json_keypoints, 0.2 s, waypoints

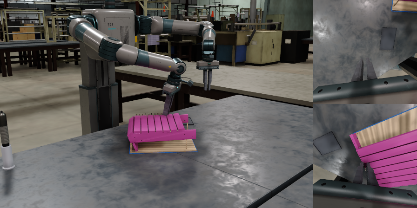R 559 -19 115, -27 -5 -96, 38 -92 -6, 12. L 505 379 180, 0 0 -100, -48 -88 0, 12. Base. Camera 1766 -1171 582, -72 65 -24, 67 74 -1
{"right": {"points": [592.1, -13.7, 230.6, 553.3, -4.6, 116.3, 565.4, -34.2, 114.3]}, "left": {"points": [505.2, 379.6, 300.4, 497.5, 364.9, 180.5, 512.8, 393.1, 180.3]}, "base": [0.0, 0.0, 0.000]}

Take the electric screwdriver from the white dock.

{"right": {"points": [591.7, -13.5, 231.7, 553.1, -4.4, 117.3, 565.2, -34.0, 115.4]}, "left": {"points": [505.1, 379.6, 300.4, 497.4, 365.0, 180.4, 512.7, 393.2, 180.3]}}
